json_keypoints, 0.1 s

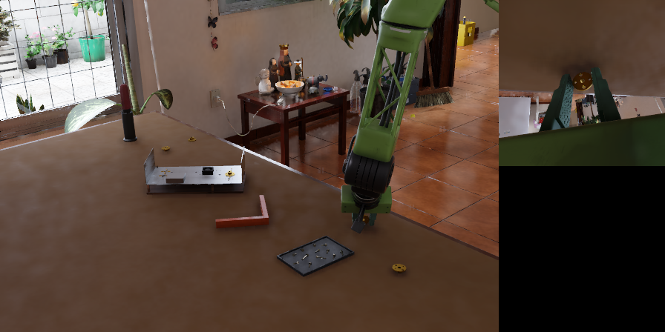R 773 28 12, 18 -53 -83, 94 33 0, 28. Base. Camera 427 1304 725, 42 -82 -39, -90 -44 -4
{"arm": {"points": [751.2, 91.4, 110.8, 750.3, 19.5, 11.7, 796.1, 35.5, 11.5]}, "base": [0.0, 0.0, 0.000]}

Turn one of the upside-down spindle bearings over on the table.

{"arm": {"points": [751.1, 92.4, 107.8, 750.8, 20.7, 8.6, 795.5, 36.3, 8.5]}, "base": [0.1, -0.1, 0.000]}
